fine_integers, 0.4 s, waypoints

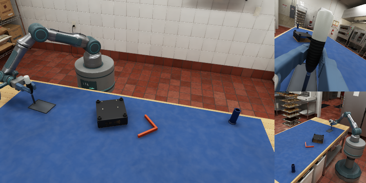R 608 -167 139, 27 96 -4, 96 -27 -1, 26. Base. Camera 1429 695 884, -79 -17 -59, -23 97 3
60759,-16652,13905,-14451,-10875,-13809,2616,0,0,0

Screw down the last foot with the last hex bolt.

61967,-13557,14009,-16117,-12213,-11733,0,-4,-12,-1
